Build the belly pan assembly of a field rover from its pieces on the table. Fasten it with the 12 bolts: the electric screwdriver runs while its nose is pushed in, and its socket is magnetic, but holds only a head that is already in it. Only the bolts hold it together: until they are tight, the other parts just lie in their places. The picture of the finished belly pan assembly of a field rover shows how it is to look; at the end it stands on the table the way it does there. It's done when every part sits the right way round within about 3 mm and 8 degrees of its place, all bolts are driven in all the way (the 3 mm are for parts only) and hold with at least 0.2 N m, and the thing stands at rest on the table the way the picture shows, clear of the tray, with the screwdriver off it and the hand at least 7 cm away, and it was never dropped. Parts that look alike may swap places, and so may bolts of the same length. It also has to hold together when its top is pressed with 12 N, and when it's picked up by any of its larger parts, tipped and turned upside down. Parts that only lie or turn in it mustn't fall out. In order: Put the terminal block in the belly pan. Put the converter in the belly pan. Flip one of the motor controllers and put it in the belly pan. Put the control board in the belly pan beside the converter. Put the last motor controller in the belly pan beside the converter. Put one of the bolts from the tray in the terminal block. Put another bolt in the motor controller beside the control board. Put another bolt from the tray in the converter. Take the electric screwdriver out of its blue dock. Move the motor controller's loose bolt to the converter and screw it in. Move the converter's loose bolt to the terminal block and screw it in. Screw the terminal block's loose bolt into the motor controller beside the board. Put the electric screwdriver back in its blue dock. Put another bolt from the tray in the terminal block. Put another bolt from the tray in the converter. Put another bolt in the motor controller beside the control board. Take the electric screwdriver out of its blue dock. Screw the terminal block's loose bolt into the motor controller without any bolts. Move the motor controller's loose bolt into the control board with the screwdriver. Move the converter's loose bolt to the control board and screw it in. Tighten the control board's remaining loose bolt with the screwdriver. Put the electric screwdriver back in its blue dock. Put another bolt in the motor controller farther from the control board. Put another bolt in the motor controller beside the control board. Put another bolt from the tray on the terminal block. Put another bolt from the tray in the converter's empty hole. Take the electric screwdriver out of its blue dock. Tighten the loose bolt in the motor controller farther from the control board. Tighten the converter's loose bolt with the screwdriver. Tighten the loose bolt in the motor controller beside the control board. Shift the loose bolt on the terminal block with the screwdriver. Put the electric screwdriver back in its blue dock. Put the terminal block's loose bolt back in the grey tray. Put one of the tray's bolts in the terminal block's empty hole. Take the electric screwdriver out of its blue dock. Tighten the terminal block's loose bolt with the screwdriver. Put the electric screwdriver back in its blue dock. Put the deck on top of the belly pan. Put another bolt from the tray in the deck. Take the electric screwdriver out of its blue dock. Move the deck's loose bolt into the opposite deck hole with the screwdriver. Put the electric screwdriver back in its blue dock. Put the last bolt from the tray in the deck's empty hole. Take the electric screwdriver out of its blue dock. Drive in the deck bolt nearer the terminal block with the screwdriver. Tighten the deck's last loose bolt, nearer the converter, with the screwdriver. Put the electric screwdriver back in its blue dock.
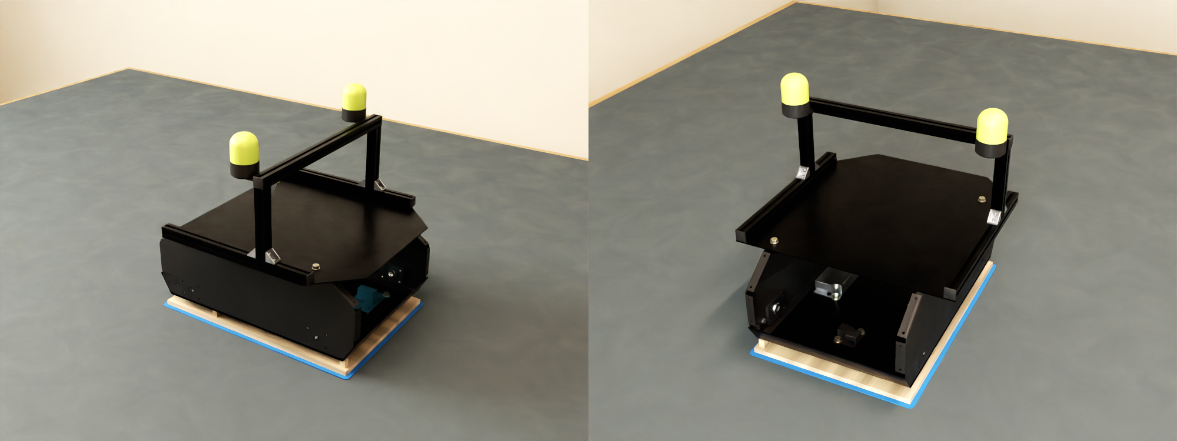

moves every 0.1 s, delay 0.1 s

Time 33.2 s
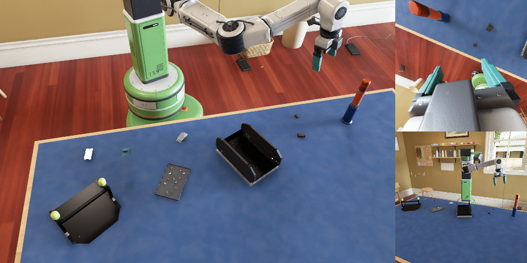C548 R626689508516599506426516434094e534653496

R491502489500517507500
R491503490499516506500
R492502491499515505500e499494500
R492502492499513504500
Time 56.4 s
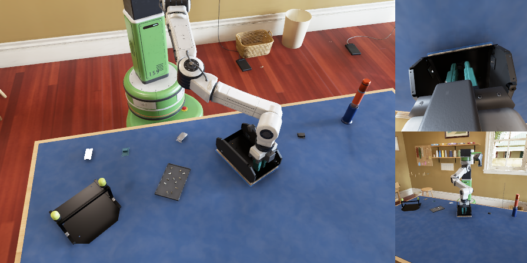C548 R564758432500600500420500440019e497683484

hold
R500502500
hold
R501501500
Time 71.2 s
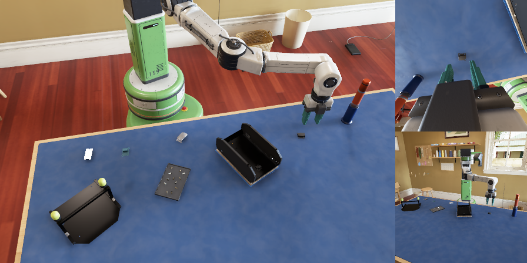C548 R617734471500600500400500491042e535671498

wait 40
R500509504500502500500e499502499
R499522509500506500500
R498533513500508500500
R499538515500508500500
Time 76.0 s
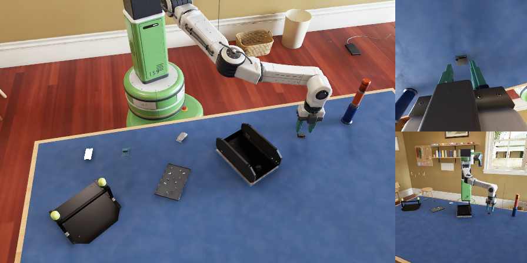C548 R616755477500600500400500504042e535682500

hold
R500499500
hold
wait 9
R500502500
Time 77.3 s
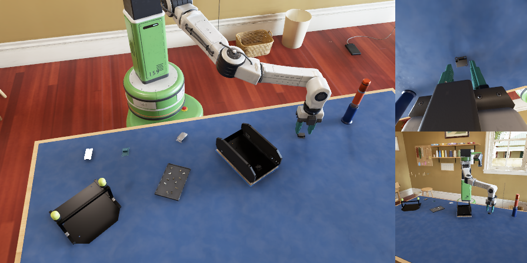C548 R616756477500600500400500503042e535682501

R500507500
R500512500
R499513500
R499511501
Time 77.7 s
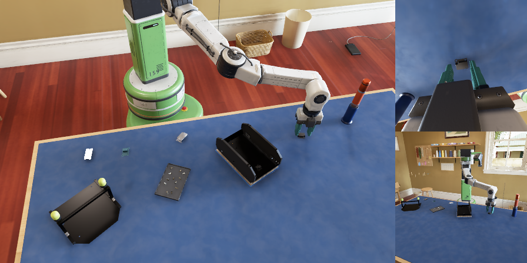C548 R616760477500600500400500503042e535684502

R499507500
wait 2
R500499500500500500460
R500499500500500500460
R500499500500500500460
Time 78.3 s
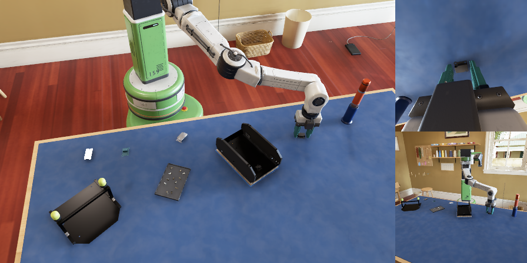C548 R616762477500600500400500503042e536686503

hold
R500499500500500500462
hold
hold
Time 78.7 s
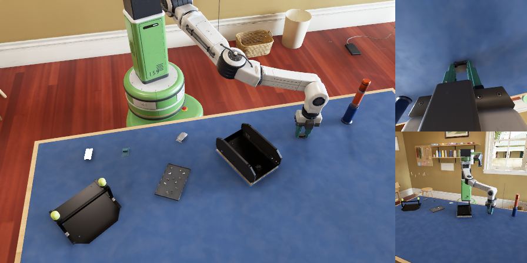C548 R616762477500600500400500503029e536686503

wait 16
R498490500500499500500
R496476499
R488464497500497500500e480483481
R477460496500494500500
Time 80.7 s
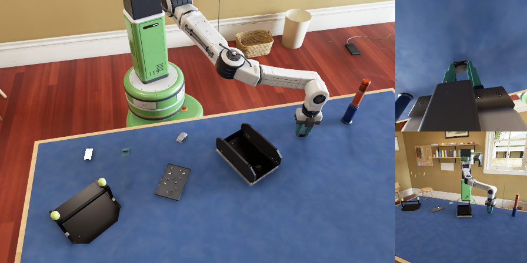C548 R615757477500600500400500502029e534684500

R468460494500491500500
R463463494501490501500e459483475
R458468493501488501500
R453476492501487501500
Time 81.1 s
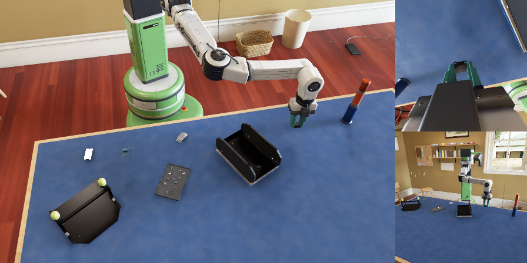C548 R601739474500600499401500489029e514675487

R450485491501486501500e450493484
R448492489501485501500
R447496490500485500500
R447499492500485500500e448498495
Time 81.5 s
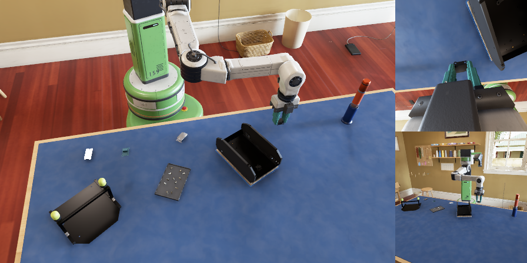C548 R583733470500600500404500471029e497673482

R446500492501485501500
R446501491501485501500
R451510491500486501500
R460519492500488500500e464507505
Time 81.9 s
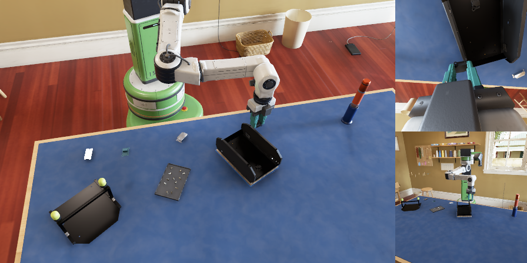C548 R560733467500600500413500450029e475673481

R474531495500492500500
R488540497
R498540500
R501533500e505515503
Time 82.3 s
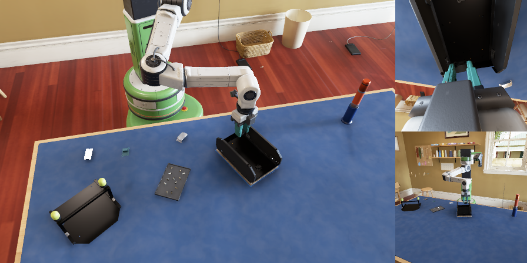C548 R548746464500600500420500440029e464680483

R501520500
R501508500500500500500
hold
hold
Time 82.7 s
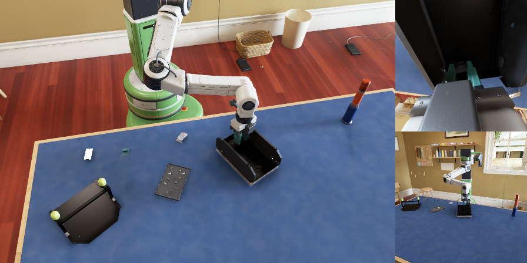C548 R548755464500600500420500440029e466684484

hold
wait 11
R500501501
R500502501
R501503501
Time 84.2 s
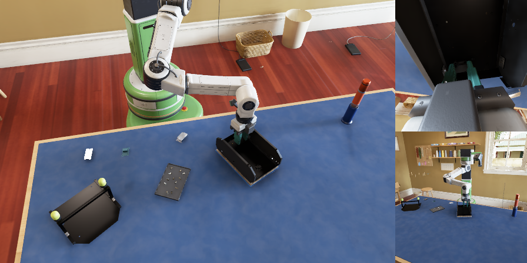C548 R548756464500600500420500440029e466684484

R501504500500501500500
R500504500
R500502500
R500501501
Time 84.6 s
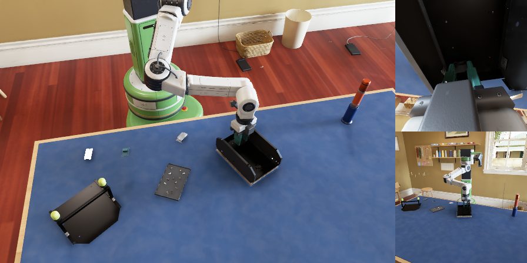C548 R549757464500600500420500441029e466685484

R500502501
hold
R500502500
R500502500
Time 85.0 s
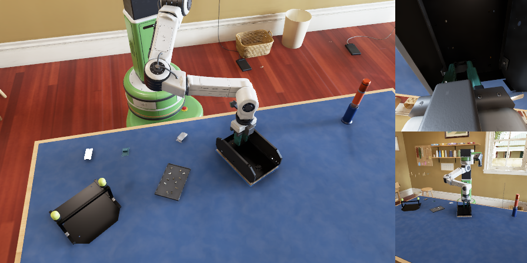C548 R549758465500600500420500441029e466686485

R500503500
hold
hold
hold
hold
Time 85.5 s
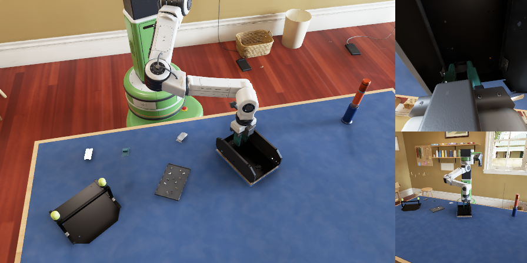C548 R549758464499600500419500441029e466686485

hold
hold
R500500501
R500499501500500499514
R500499501500500499507
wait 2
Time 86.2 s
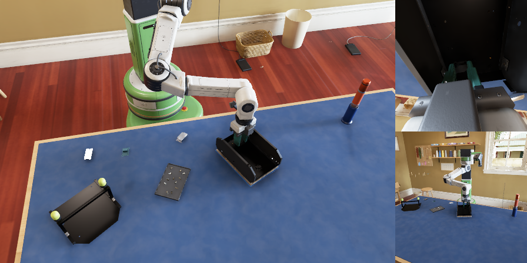C548 R548758464500600500419500441029e466686485

hold
hold
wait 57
R500499500
R499488500
